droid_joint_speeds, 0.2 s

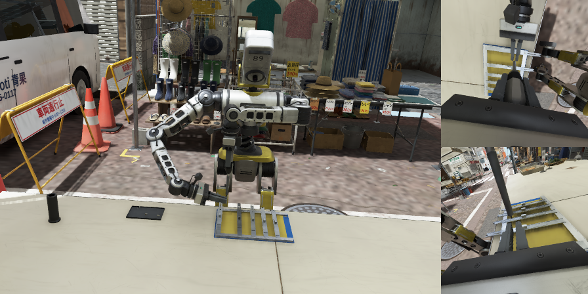R joints 39 50 -71 82 -29 55 -111, 411 -117 846, 1 97 -25, 100 -1 -1, 7. L joints 97 -5 -90 75 -83 91 -17, 411 -105 1021, 0 -1 -100, -99 12 0, 30. Torso joints 431. Base. Camera 1835 -142 1608, -94 0 -34, -2 100 5

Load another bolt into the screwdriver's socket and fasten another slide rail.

[0.00, 0.00, 0.00, 0.00, 0.00, 0.00, 0.00, 0.92, 0.04, 0.00, 0.03, -0.02, 0.03, 0.04, -0.01, 1.00, 0.000, 0.000, 0.000, 0.00]
